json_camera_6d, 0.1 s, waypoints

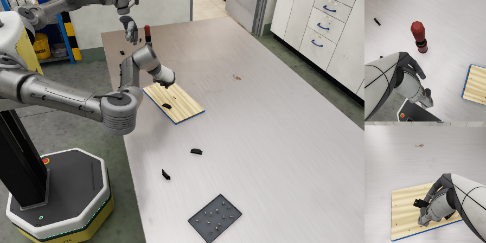R -94 -180 1252, -28 31 91, 96 19 23, 5, tips 17 36 122, 19 65 123, 7 49 67, -11 47 60. L -258 -407 1391, 6 99 -8, -19 -7 -98, 15, tips 16 -29 122, 18 -73 123, 7 -47 80, -11 -43 72. Base. Camera 794, 0 -74 -67
{"right": {"position": [-0.094, -0.180, 1.252], "rotation": [0.104, -0.932, 0.347, 0.955, 0.191, 0.225], "gripper": 0.005, "thumb": [0.017, 0.036, 0.122], "index": [0.019, 0.065, 0.123], "middle": [0.007, 0.049, 0.067], "ring": [-0.011, 0.047, 0.060]}, "left": {"position": [-0.258, -0.407, 1.391], "rotation": [0.981, -0.071, -0.183, -0.188, -0.072, -0.980], "gripper": 0.015, "thumb": [0.016, -0.029, 0.122], "index": [0.018, -0.073, 0.123], "middle": [0.007, -0.047, 0.080], "ring": [-0.011, -0.043, 0.072]}, "base": [0.000, 0.000, 0.000]}

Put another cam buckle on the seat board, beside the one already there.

{"right": {"position": [-0.100, -0.164, 1.257], "rotation": [0.012, -0.907, 0.422, 0.976, 0.102, 0.191], "gripper": 0.000, "thumb": [0.015, 0.047, 0.119], "index": [0.021, 0.054, 0.118], "middle": [0.007, 0.048, 0.068], "ring": [-0.011, 0.046, 0.060]}, "left": {"position": [-0.271, -0.417, 1.414], "rotation": [0.973, -0.009, -0.229, -0.229, -0.007, -0.973], "gripper": 0.015, "thumb": [0.016, -0.029, 0.123], "index": [0.018, -0.073, 0.123], "middle": [0.007, -0.047, 0.080], "ring": [-0.011, -0.043, 0.072]}, "base": [0.000, -0.001, 0.000]}
